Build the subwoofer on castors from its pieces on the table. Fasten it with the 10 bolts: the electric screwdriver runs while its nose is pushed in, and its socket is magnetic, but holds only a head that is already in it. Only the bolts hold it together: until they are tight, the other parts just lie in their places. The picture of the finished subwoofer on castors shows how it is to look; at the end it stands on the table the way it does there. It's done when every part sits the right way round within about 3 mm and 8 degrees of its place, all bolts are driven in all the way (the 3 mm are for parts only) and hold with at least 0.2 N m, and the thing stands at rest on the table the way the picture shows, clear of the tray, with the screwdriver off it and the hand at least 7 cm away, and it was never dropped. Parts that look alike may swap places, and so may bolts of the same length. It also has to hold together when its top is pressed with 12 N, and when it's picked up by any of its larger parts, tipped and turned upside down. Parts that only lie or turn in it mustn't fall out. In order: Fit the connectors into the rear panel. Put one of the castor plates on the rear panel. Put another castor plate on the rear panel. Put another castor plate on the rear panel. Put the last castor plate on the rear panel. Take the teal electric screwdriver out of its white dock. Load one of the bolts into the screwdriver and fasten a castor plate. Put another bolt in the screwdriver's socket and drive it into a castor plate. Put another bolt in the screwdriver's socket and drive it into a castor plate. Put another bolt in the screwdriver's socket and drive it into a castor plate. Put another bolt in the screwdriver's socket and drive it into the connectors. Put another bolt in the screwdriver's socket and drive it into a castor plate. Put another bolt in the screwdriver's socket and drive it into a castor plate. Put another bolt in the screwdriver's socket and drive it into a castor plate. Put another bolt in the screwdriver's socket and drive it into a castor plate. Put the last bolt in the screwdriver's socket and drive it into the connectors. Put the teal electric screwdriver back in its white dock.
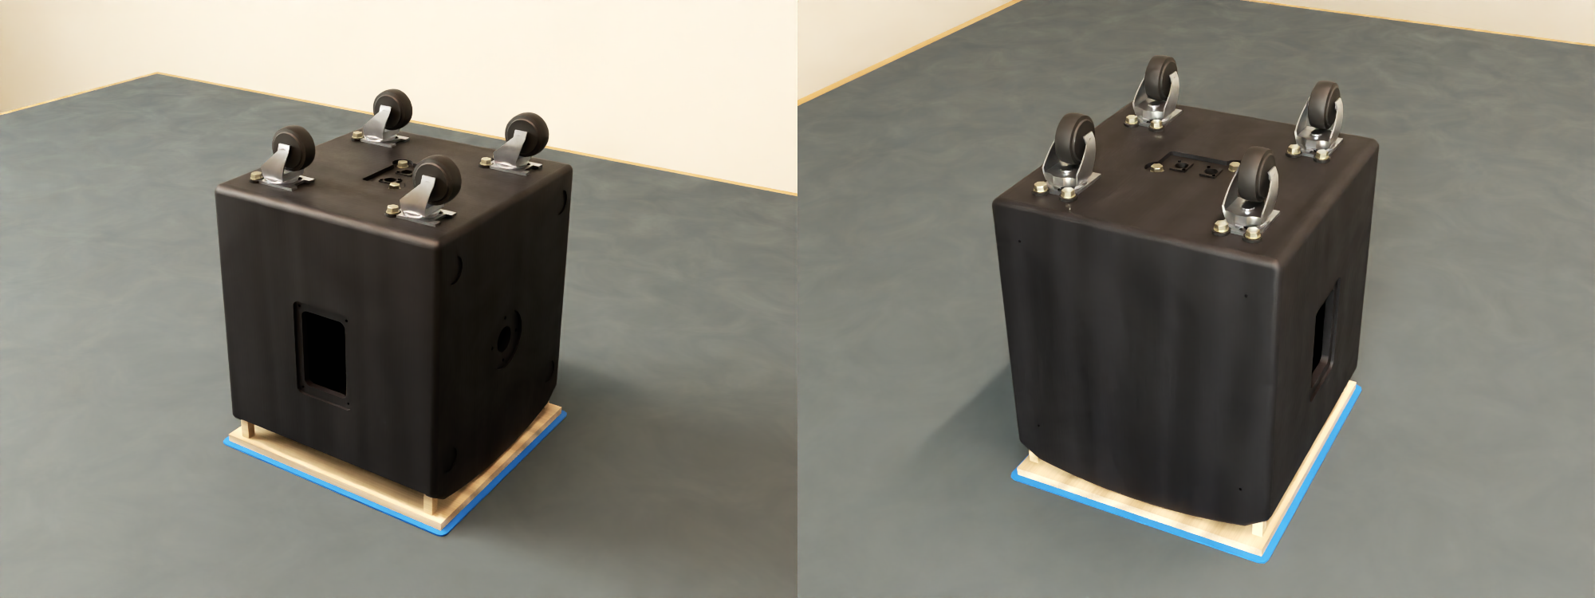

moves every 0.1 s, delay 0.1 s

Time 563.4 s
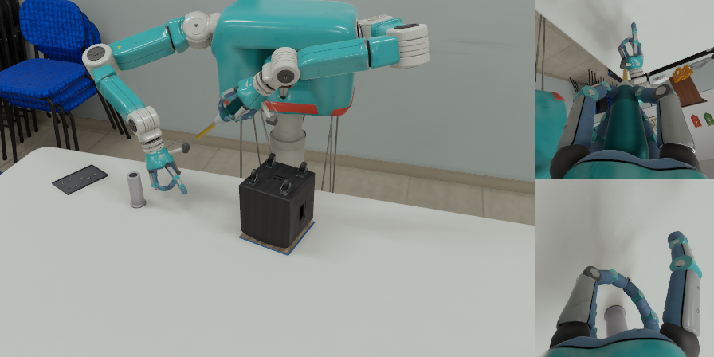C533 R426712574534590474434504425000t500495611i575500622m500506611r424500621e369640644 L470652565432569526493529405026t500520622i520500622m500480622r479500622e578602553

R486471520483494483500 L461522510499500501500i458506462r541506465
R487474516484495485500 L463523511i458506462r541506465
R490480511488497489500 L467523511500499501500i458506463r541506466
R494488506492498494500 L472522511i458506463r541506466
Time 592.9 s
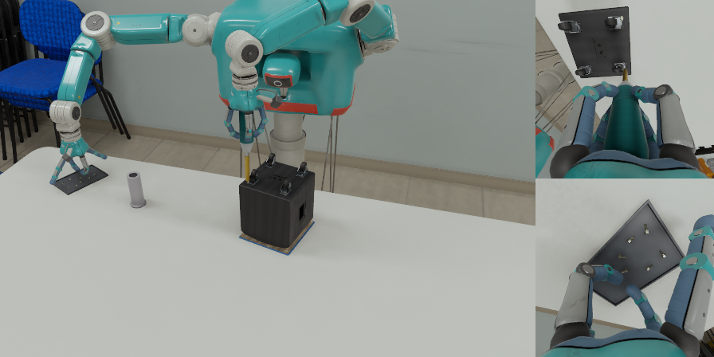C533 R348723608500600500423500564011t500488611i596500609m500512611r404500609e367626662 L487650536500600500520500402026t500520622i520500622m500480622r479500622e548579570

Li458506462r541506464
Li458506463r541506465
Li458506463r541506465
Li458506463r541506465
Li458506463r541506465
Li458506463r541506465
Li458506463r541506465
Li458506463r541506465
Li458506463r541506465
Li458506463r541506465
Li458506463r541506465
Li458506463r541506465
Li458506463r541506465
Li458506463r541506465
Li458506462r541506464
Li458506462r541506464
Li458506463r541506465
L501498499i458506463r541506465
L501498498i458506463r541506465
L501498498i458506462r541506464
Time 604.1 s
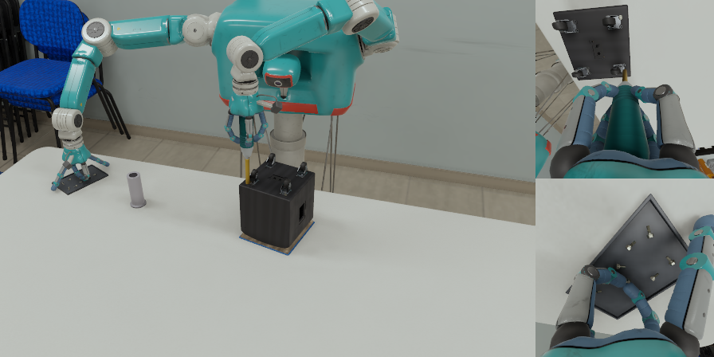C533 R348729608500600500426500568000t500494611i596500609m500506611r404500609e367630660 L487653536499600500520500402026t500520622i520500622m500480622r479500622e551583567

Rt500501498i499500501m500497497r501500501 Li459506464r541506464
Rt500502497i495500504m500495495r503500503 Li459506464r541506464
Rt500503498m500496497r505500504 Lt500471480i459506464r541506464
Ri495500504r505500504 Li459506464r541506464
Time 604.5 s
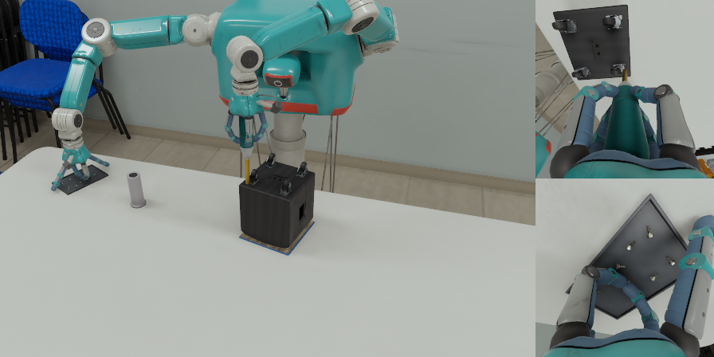C533 R348730608500600500426500568000t500494610i593500611m500506610r405500610e367631660 L487653536499600500520500402026t500520622i520500622m500480622r479500622e551583567

Ri495500504m500495497r504500503 Lt500470480i459506464r541506464
R500501501t500504498i495500504m500494496r505500504 Li459506464r541506464
Ri494500504r505500504 Li459506464r541506464
Rr506500504 Li459506464r541506464
Ri494500504m500493496r505500503 Li459506464r541506464
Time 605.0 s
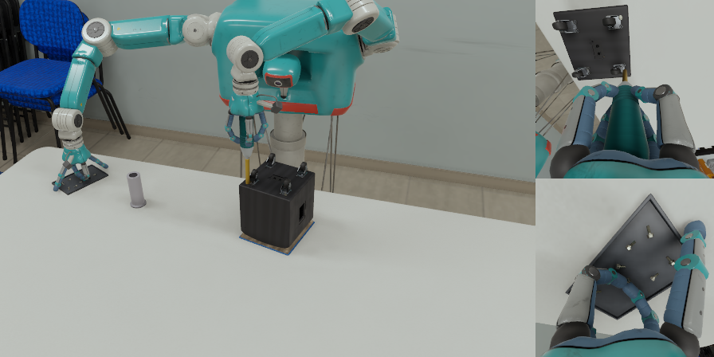C533 R348730608500600500426500568000t500494610i589500614m500506610r410500614e367631660 L487653536499600500520500402026t500520622i520500622m500480622r479500622e551583567

Li459506464r541506464
Rr506500504 Li459506464r541506464
Re501506504 Li459506464r541506464
Li459506464r541506464
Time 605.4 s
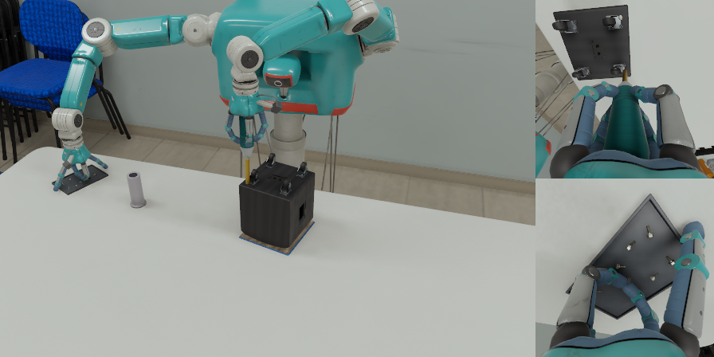C533 R348729608500600500426500568000t500494610i589500615m500505611r411500615e367631661 L487653536499600500520500402026t500520622i520500622m500480622r479500622e551583567

Rt500504497 Li459506464r541506464
Rt500506496m500491493 Li459506464r541506464
R500500500t500507495m500490492 Li459506464r541506464
R500499500 Li459506464r541506464
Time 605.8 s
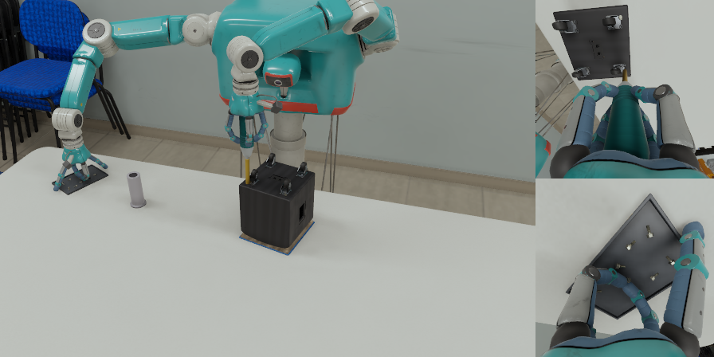C533 R348729608500600500426500568000t500494610i588500615m500505611r412500615e367632661 L487653536499600500520500402026t500520622i520500622m500480622r479500622e551583567

R500495500i494500504 Li459506464r541506464
R500493501r506500504 Li459506464r541506464
Ri494500504m500489491r505500503 Li459506464r541506464
Li459506464r541506464
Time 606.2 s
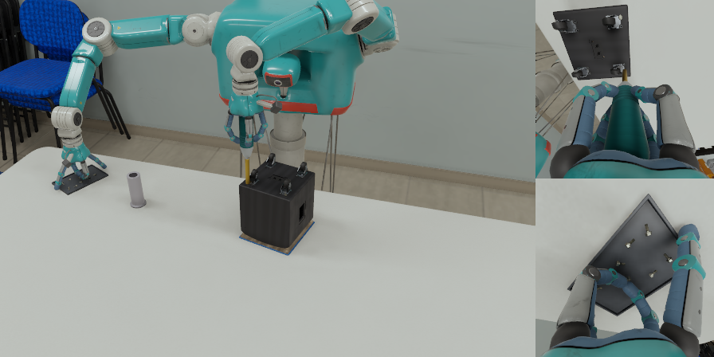C533 R348728608500600500426500568000t500494610i585500617m500505611r417500619e367630662 L487653536499600500520500402026t500520622i520500622m500480622r479500622e551583567

Rr502500501 Li459506464r541506464
Ri497500502r502500501 Li459506464r541506464
Rr502500501 Li459506464r541506464
Ri498500501r502500501 Li459506464r541506464
Rr502500501 Li459506464r541506464
Rr502500501 Li459506464r541506464
Ri496500502r502500501 Li459506464r541506464
Ri495500503r502500501 Li459506464r541506464
Li459506464r541506464
Ri494500503r502500501 Li459506464r541506464
Ri495500503 Li459506464r541506464
Li459506464r541506464
Ri494500503r502500501 Li459506464r541506464
Ri495500503 Li459506464r541506464
Li459506464r541506464
Ri494500503 Li459506464r541506464
Ri495500503 Li459506464r541506464
Li459506464r541506464
Ri494500503 Li459506464r541506464
Ri495500503 Li459506464r541506464
Li459506464r541506464
Ri494500503 Li459506464r541506464
Ri494500503 Li459506464r541506464
Li459506464r541506464
Li459506464r541506464
Li459506464r541506464
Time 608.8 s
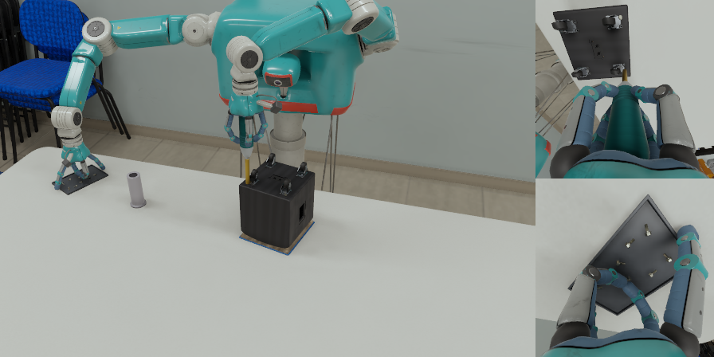C533 R348728608500600500426500568000t500494610i584500617m500505611r421500621e367630662 L487653536499600500520500402026t500520622i520500622m500480622r479500622e551583567

Li459506464r541506464
Li459506464r541506464
Li459506464r541506464
Li459506464r541506464
Li459506464r541506464
Li459506464r541506464
Li459506464r541506464
Li459506465r541506464
Li459506465r541506464
Li459506465r541506464
Li459506464r541506464
Li459506465r541506465
Li459506465r541506464
Li459506465r541506464
Li459506465r541506464
Li459506465r541506464
Li459506465r541506464
Li459506465r541506464
Li459506465r541506464
Li459506465r541506464
Li459506465r541506464
Li459506465r541506464
Li459506465r541506464
Li459506465r541506464
Li459506465r541506464
Li459506465r541506464
R502497500499499500500 L501503501i459506465r541506464
R506493498498496499500 L501499501i459506465r541506464
R513487495497491497500 L502492501i459506465r541506464
R522479492495483494500i494500503r501500500 L501481501i459506465r541506465
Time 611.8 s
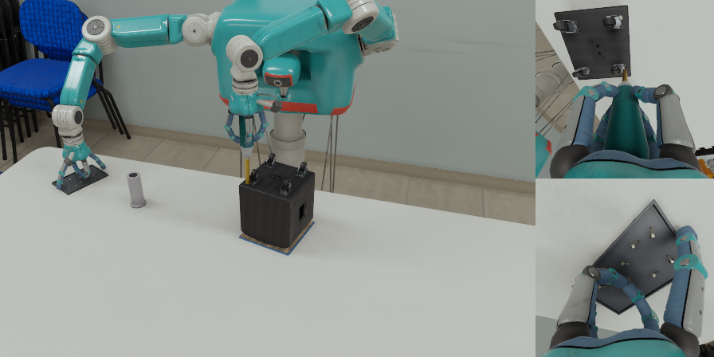C533 R351725607502600498422503563000t500494610i580500619m500505611r422500621e367628663 L487652536500600500520500402026t500520622i520500622m500480622r479500622e551583567

R529473489492477492500i495500503 L499473503500500502500t500469479i459506464r541506464
R533469487489474492500i496500502r501500500 L495475510501501506500i459506464r541506464
R535467486488472493500r501500500 L491486515503502509500t500470479i459506463r541506464
R536467485487472493500t500506495 L486498519504502512500i459506463r541505464
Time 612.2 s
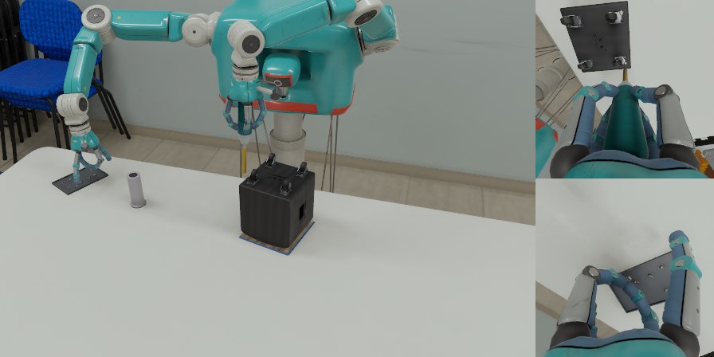C533 R365713601516598487406519527000t500494610i576500622m500505611r424500621e367619666 L485644539492600502519504402026t500520622i520500622m500480622r479500622e554579568

R536467484486473493500 L483505521505503515500i459506463r541505464
R537467487485473494500 L483509524505503517500i459506463r541506464
R538470489484473496500 L484510525505503517500i459506464r541505464
R541479487482474496500 L483510526505503517500i459506464r541505464
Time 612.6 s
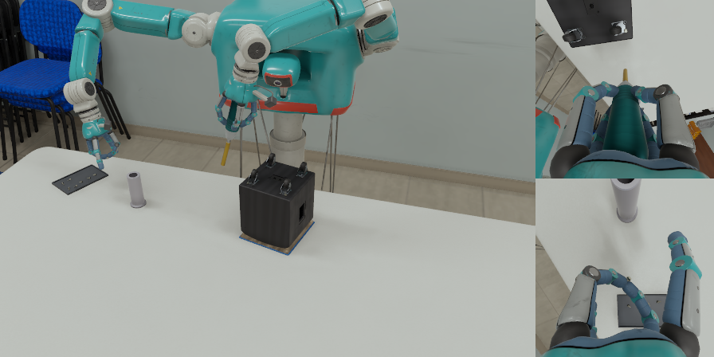C533 R382700595531592476406528483000t500494610i575500622m500505611r425500622e368611668 L477649549469595510512515402026t500520622i520500622m500480622r479500622e561581564

R545488485481475496500 L482510526504503517500i459506463r541505464
R547495484481475498500 L482510525504503517500i458506463r541506464
R547497483480476499500 L483511524504503517500i458506463r541505464
R547497481478477499500 L483510524504503517500i459506463r541506464
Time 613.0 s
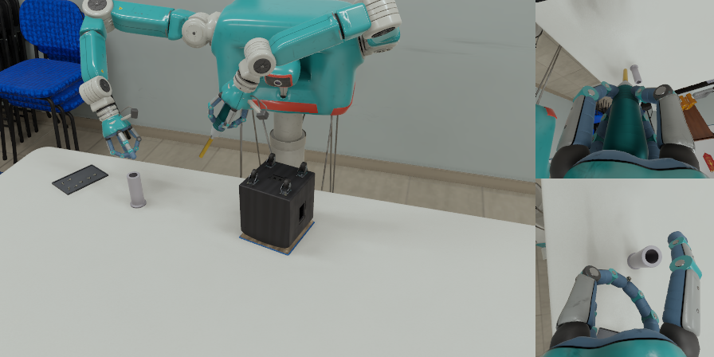C533 R402697587546582466421520442000t500494610i575500622m500505611r425500621e367616667 L468654560447583518503522403026t500520622i520500622m500480622r479500622e565587560

R545499482479479500500 L482511525503502516500i458506463r541505464
R537502486482483500500e499528492 L479514523503502514500i458506463r541506464
R527505490487488500500 L477518520502502511500i458506463r541506464
R514506495493494500500 L474521515501501506500i459506464r541506464
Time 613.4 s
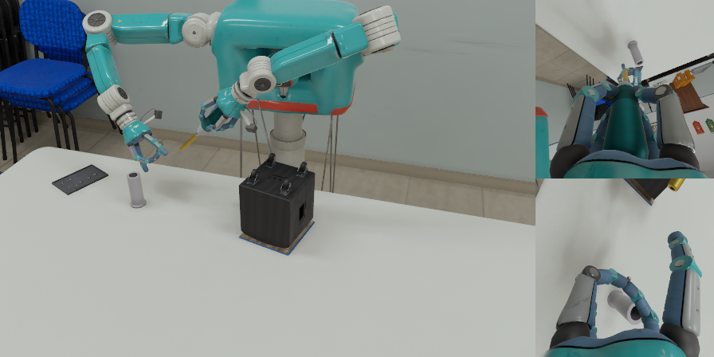C533 R419698581556572459439502421000t500494610i575500622m500505611r425500621e367628664 L458661569432569523495526404026t500520622i520500622m500480622r479500622e562596557

R505505499497498500500 L473522512500500503500i459506464r541506464
R501503501 L476520510i458506463r541506464
L482516508i458505463r541506464
L489509504i459506464r541506464
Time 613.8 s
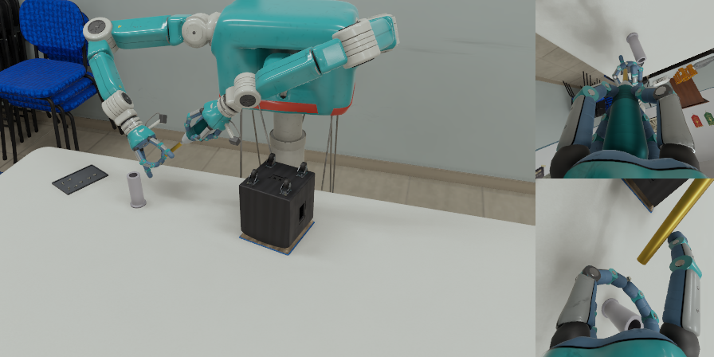C533 R420700580557571458441500420000t500494610i575500622m500505611r425500621e367631664 L448670573430567523494526404026t500520622i520500622m500480622r479500622e551603559

L494504503i459506464r541506464
Li459506463r541506464
Li458505463r541506464
Li459506463r541506464
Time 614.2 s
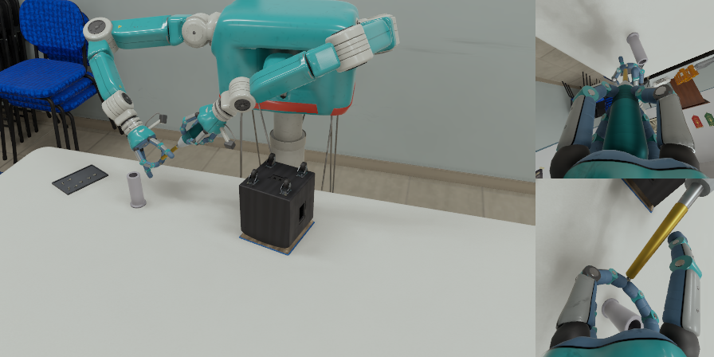C533 R420700580557571458441500420000t500494610i575500622m500505611r425500621e367631664 L446672574430567523494526404026t500520622i520500622m500480622r479500622e549605559

Li459506464r541506464
Li459506464r541506464
Li458505463r541506464
Li458505463r541506464
Li459506464r541506464
Li459506464r541506464
Li459506463r541506464
Li458505463r541506464
Li458505463r541506464
Li459506464r541506464
Li459506464r541506464
Li459505463r541506464
Li458505463r541506464
Li458505463r541506464
Li459506464r541506464
Li459506464r541506464
Li459505463r541506464
Li458505463r541506464
Li458505463r541506464
Li459506464r541506464
Li459506464r541506465
Li459505463r541506464
Li458505463r541506464
Li458505463r541506464
Li459506464r541506465
Li459506464r541506465
L500499499i458505463r541506464
L500502497i458505463r541506464
L500503496i459505463r541506464
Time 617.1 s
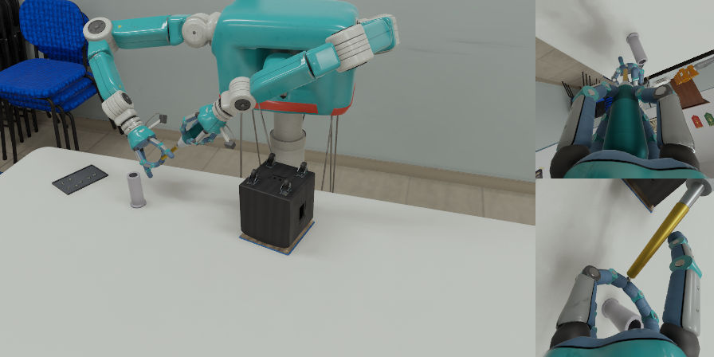C533 R420700580557571458440500420000t500494610i575500622m500505611r425500621e367631664 L446673573430567523494526404026t500520622i520500622m500480622r479500622e549606559

L499503497i459505464r541506465
L499501499i459505464r541506465
R500497501 L499499501i458505463r541506464
L499498501i458505463r541506464
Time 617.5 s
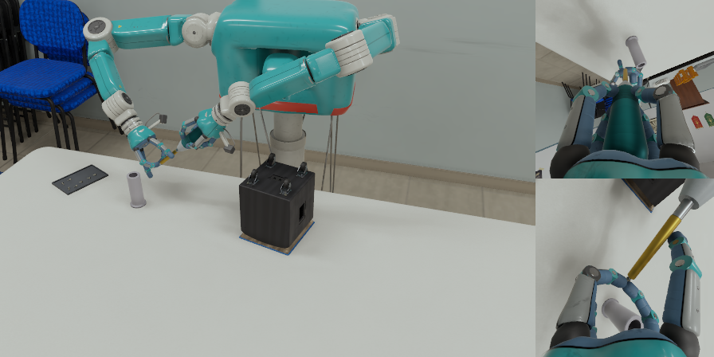C533 R420700580557571458440500420000t500494610i575500622m500505611r425500621e367631664 L446674572430567523494526404026t500520622i520500622m500480622r479500622e549608559

R500498501 Li459505463r541506464
Li459505464r541506465
Rm500489490 Li459505464r541506465
Li458505463r541506464
Li458505463r541506464
Li459505463r541506464
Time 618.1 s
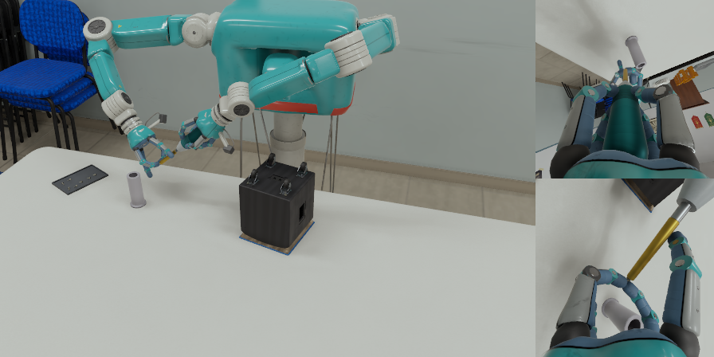C533 R420700580557571458440500420000t500494610i575500622m500505611r425500621e367631664 L445675572430567523494526404026t500520622i520500622m500480622r479500622e549608559

Li459505464r541506465
Li459505464r541506465
Li458505463r541506464
L500498501i458505463r541506464
Li459505463m501538469r541506464
L499498501503498499500i459505464r541506465
L499498501508493497500i459505464r541506465
L500498501512488496500i458505463r541506464
L500498501514487496500i458505463r541506465
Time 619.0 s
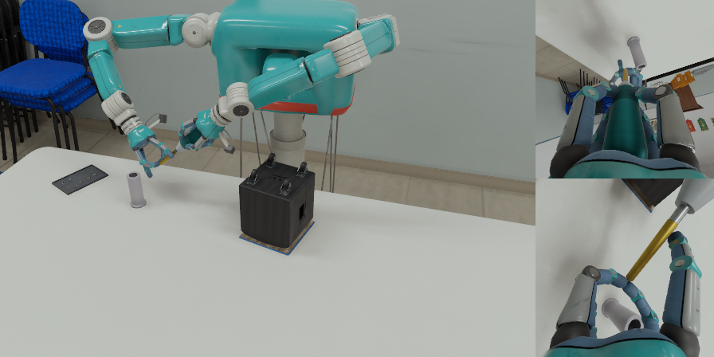C533 R420700580557571458441500420000t500494610i575500622m500505611r425500621e367631664 L445675572430568523504536407026t500520622i520500622m500480622r479500622e548608560

Rt500506496 L501498501514487496500i459505464r541506465
L501498501514487495500t500470480i459505464r541506465
L500498501514487495500i458505464r541506465
L499498501513488496500i458505463r541506465
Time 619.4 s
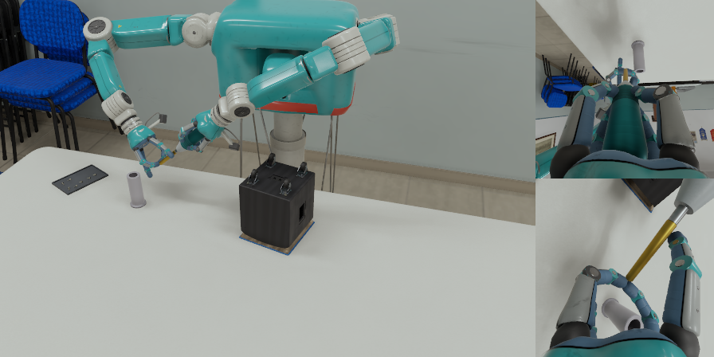C533 R420700580557571458441500420000t500495610i575500622m500505611r425500621e367631664 L445675572430567524527556422026t500520622i520500622m500480622r479500622e547606560

L500498500513488496500i458505463r541506465
L500498500514487496500i458505464m501538470r541506465
L499498501514487496500i459505464m501538470r541506465
L500498502514488495500i458505464m501538470r541506465
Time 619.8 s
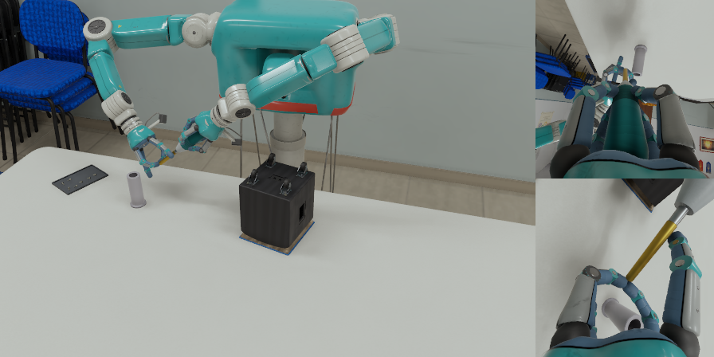C533 R420700580557571458441500420000t500495610i575500622m500506611r425500621e367631664 L444675572429566524542567439026t500520622i520500622m500480622r479500622e546605561

L501498502513488495500i458505463m501538469r541506465
L501498502513487496500i458505463r541506465
L500498502514487496500i458505463m501538470r541506465
Rm500488490 L500498501514487496500i458505463m501538470r541506465
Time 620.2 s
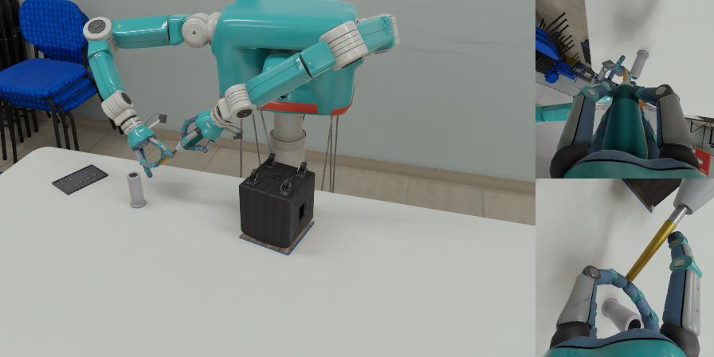C533 R420700580557571458441500420000t500495610i575500622m500506611r425500621e367631664 L445675572429566524556574463026t500520622i520500622m500480622r479500622e546604561

L500498500511490496500i458505463m501538470r541506465
Li458505463r541506465
Li458505463m501538470r541506465
L500498501500500500500i458505463m501538470r541506465
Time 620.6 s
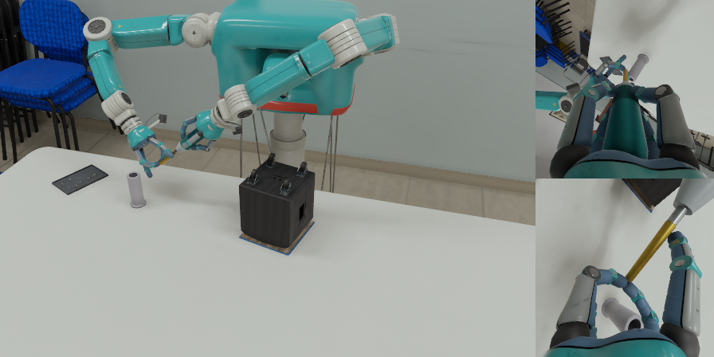C533 R420700580557571458441500420000t500495610i575500622m500506611r425500621e367631664 L445675572429566524562575476026t500520622i520500622m500480622r479500622e545603562

Li458505463m501538470r541506465
Li458505463m501538470r541506465e495493505
Li458505463m501538470r541506465
Li458505463m501538470r541506465
Li458505463m501538470r541506465
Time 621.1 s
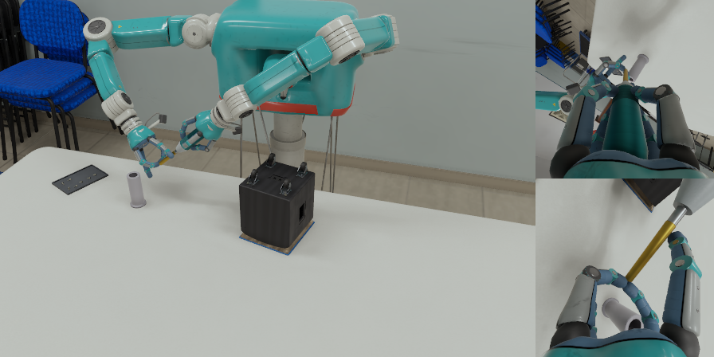C533 R420700580557571458441500420000t500495610i575500622m500506611r425500621e367631664 L444675572429566524562575476026t500520622i520500622m500480622r479500622e544601563

L500497501498502501500i458505463m501538470r541506465
L500498501495505502500i458505463m501538470r541506465
L500498501492508503500i458505463m501538470r541506465
L500498501489510504500i458505463m501538470r541506465
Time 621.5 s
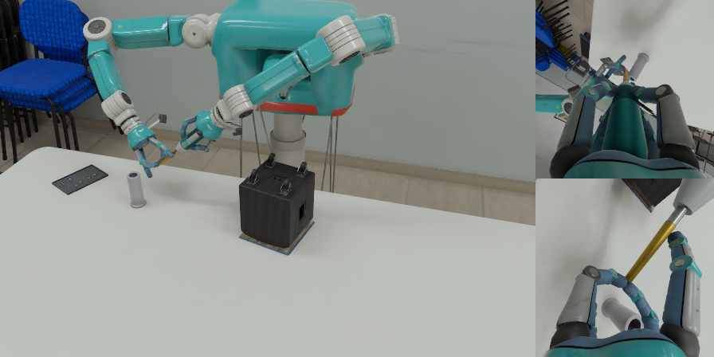C533 R420700580557571458441500420000t500495611i575500622m500506611r425500621e367631664 L445675572429566524557574464026t500520622i520500622m500480622r479500622e544602563

L500497501487512504500i458505463m501538470r541506465
L500498501489511504500i458505463m501538470r541506465
L500498500494506503500i458505463m501538470r541506465
Li458505463m501538470r541506465
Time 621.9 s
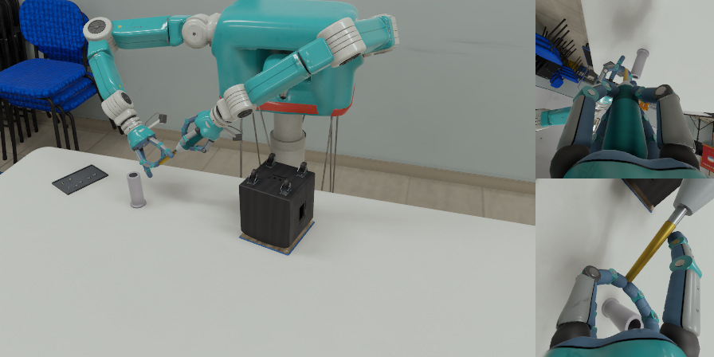C533 R420700580557571458441500420000t500494611i575500622m500505611r425500621e367631664 L445675572429566524548571448026t500520622i520500622m500480622r479500622e545603562

Li458505463m501538470r541506465
Li458505463m501538470r541506465
Li458505463m501538470r541506465e497495503
Li458505463m501538470r541506465
Li458505463m501538470r541506465
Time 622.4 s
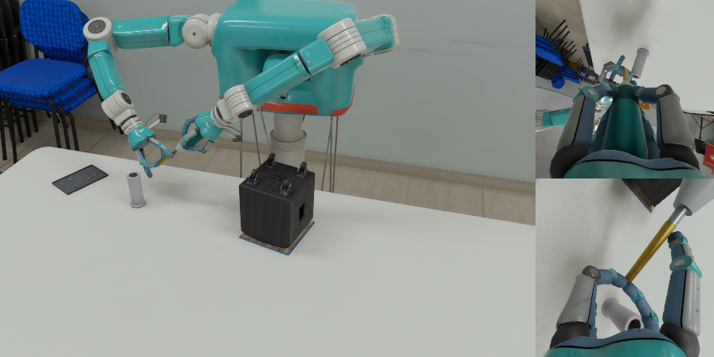C533 R420700580557571458441500420000t500494611i575500622m500505611r425500621e367631664 L445675572429566524548571448026t500520622i520500622m500480622r479500622e544602563

R501499501t500505497m500490492 Li458505463m501538470r541506465
Rt500502499m500496497 Li458505463m501538470r541506465
R500499501t500499500m500501500 Li458505463m501538470r541506465
Rt500498500m500502500 Li458505463m501538469r541506465
Rt500496500m500504500 Li458505463m501538470r541506465
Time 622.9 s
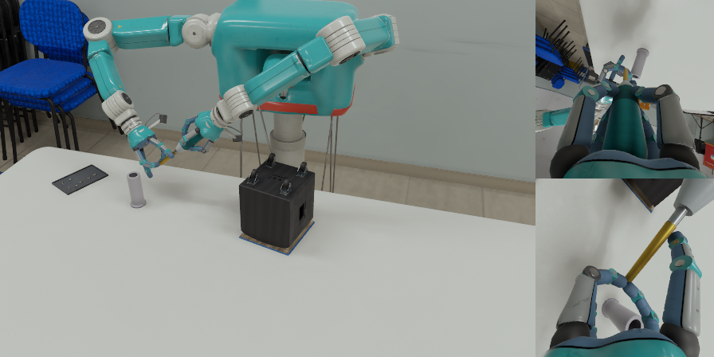C533 R420700580557571458441500420000t500494611i575500622m500506611r425500621e367631664 L444675572429566525548571448026t500520622i520500622m500480622r479500622e544602563

Rt500495500m500505500 Li459505464m501538470r541506465
Ri510500495m500505500r491500496 L501497501i458505463r541506465
Rt500497500i512500494r488500494 Lt500470479i458505463m501538470r541506465
Ri512500493r486500492 Li458505463m501538470r541506465
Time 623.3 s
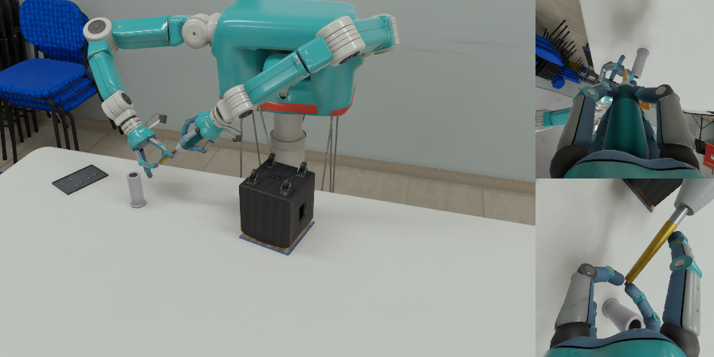C533 R420700580557571458441500420009t500489611i580500620m500511611r420500620e367631664 L445675572429566525548571448026t500520622i520500622m500480622r479500622e544602563

R499498501i509500493r489500492 Li458505463r541506465
R498499501i507500495r492500494 Li458505463r541506465
R497501502i508500494 Li458505463m501538470r541506465
R496503502r495500495 Li458505463m501538470r541506465
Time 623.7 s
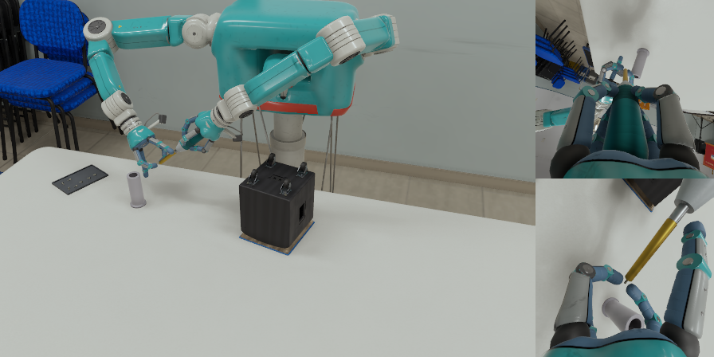C533 R419701580557571458441500420011t500488611i592500612m500512611r408500612e367631665 L445675572429566525548571448026t500520622i520500622m500480622r479500622e544602563

R496503502r497500497 Li458505463m501538470r541506465
R496502502r497500497 Li458505463m501538470r541506465
Ri501500499r498500498 Li458505463m501538470r541506465
Rr498500498 Li458505463m501538470r541506465
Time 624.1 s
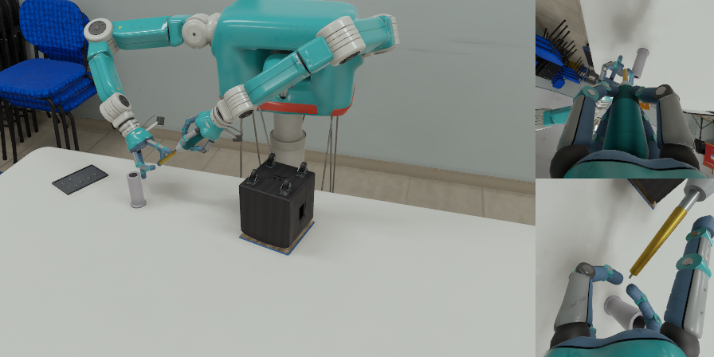C533 R417702581557571458441500420011t500488611i595500609m500512611r407500611e367632665 L445675572429566525548571448026t500520622i520500622m500480622r479500622e544602563

Li458505463m501538470r541506465
Rr498500498 Li458505463m501538470r541506465
Ri502500498r498500498 Li458505463m501538470r541506465
Rr498500498 Li458505463m501538470r541506465
Rr496500496 Li458505463m501538470r541506465
Li458505463m501538470r541506465
Li458505463m501538470r541506465
Li458505463m501538470r541506465
Li458505463m501538470r541506465
Li458505463m501538470r541506465
Li458505463m501538470r541506465
Li458505463m501538470r541506465
Li458505463m501538470r541506465
Li458505463m501538470r541506465
Li458505463m501538470r541506465
Li458505463m501538470r541506465
Li458505463m501538470r541506465
Li458505463m501538470r541506465
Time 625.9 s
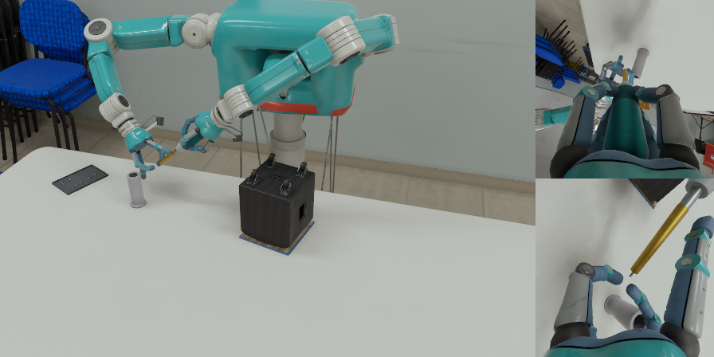C533 R417702581557571458441500420011t500488611i595500610m500512611r408500612e367632665 L445675572429566525548571448026t500520622i520500622m500480622r479500622e544602563

Li458505463m501538470r541506465
Li458505463m501538470r541506465
R498498501 L502496500i458505463m501538470r541506465
R493497503501500502500 L506492499i458505463m501538470r541506465
R485496506503500504500 L512486496i458505463m501538470r541506465
R475495508505500507500 L521478494i458505463m501538470r541506465
R466494511506499509500 L528472491499501498500i458505463m501538470r541506465
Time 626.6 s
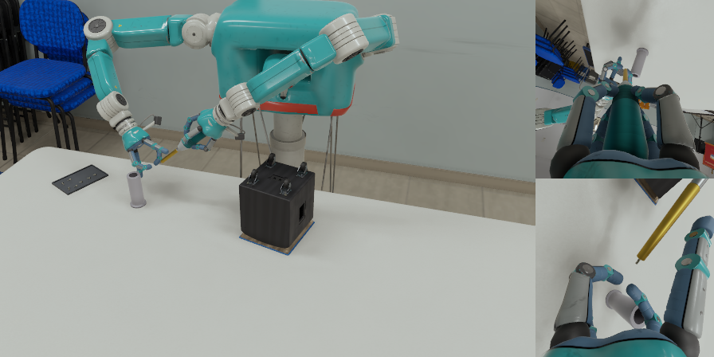C533 R412702583554574460440500420011t500488611i595500610m500512611r408500612e367628666 L448672571429566524548571448026t500520622i520500622m500480622r479500622e549597561

R461493513507499510500 L533467489496502496500i459505463r541506465
R459494514508500511500 L536466489494503493500t500470480i458505463m501538470r541506465
R457494514508500511500 L538465488492504490500i458505463m501538470r541506465
R458497514508500511500 L539464487490506487500i458505463r541506465e520458518
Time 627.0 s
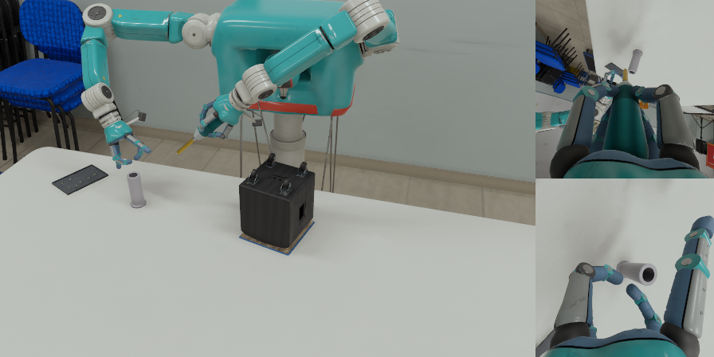C533 R395700588542586469441499419011t500488611i595500610m500512611r408500612e367618667 L463659566435573522552563442026t500520622i520500622m500480622r479500622e560580565

R459503514508500511500 L539464485490507486500t500470479i459505463r541506465
R460510513508499512500 L539466483490507486500i459505463m501538470r541506465
R462516512508499512500 L538467483490507486500i458505463r541506465
R463521512509500511500 L539469484491508485500i458505463m501538470r541506465
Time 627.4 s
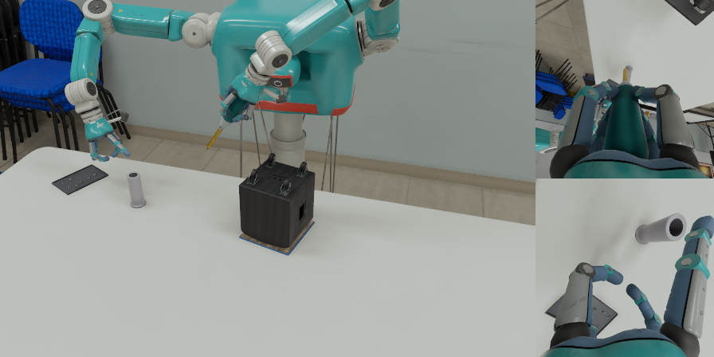C533 R376703593526594480442499419011t500488611i595500610m500512611r408500612e367618667 L480645559453587516556543429026t500520622i520500622m500480622r479500622e568565573

R463522511509500511500 L543477484491508485500i458505463m501538469r541506465
R464521511508500511500 L546486483491508485500i459505463m501538469r541506465e511484514
R464521511507500511500 L548493481492508484500i458505463m501538470r541506465
R466521511507500510500 L548497481493508484500i458505463m501538470r541506465
